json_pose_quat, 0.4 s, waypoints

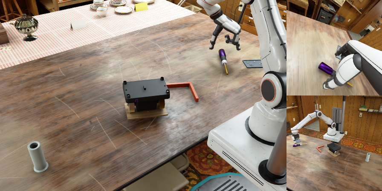R 595 -369 72, 0 0 -100, -63 -78 0, 85, tips 21 -5 177, 22 139 179, 9 62 105, -14 57 94, -31 55 85. Camera -271 785 766, 66 -46 -60, -58 -82 0
{"arm": {"position": [0.595, -0.369, 0.072], "rotation": [0.002, -0.943, 0.333, 0.000], "gripper": 0.085, "thumb": [0.021, -0.005, 0.177], "index": [0.022, 0.139, 0.179], "middle": [0.009, 0.062, 0.105], "ring": [-0.014, 0.057, 0.094], "little": [-0.031, 0.055, 0.085]}}

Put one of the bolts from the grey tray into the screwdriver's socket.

{"arm": {"position": [0.576, -0.382, 0.070], "rotation": [-0.006, -0.905, 0.426, -0.026], "gripper": 0.061, "thumb": [0.021, 0.014, 0.177], "index": [0.022, 0.128, 0.178], "middle": [0.009, 0.062, 0.106], "little": [-0.030, 0.055, 0.085]}}
